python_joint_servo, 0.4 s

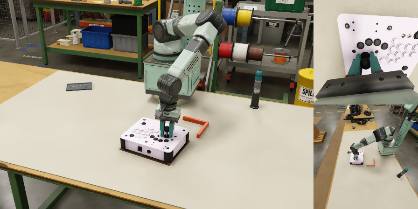R joints -53 69 -51 97 65 51 148, 475 129 76, -1 -4 -100, 8 -100 4, 26. Camera 1645 509 829, -84 -31 -45, -34 94 0
arm.servo_j([-0.929, 1.196, -0.891, 1.699, 1.142, 0.885, 2.588])
arm.gripper.move(0.026)

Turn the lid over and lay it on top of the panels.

arm.servo_j([-0.938, 1.206, -0.903, 1.697, 1.147, 0.887, 2.587])
arm.gripper.move(0.000)
